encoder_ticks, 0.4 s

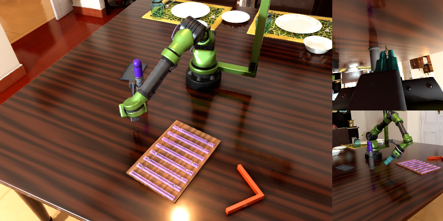R joints -10 52 -28 81 -42 96 -77, 381 -172 70, -55 -45 -70, 63 -77 0, 5. Camera 1064 321 819, -66 -33 -68, -41 91 -4
1938,2641,1726,2972,1565,3137,1174,5

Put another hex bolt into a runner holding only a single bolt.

1754,2651,1743,3033,1471,3129,1214,5
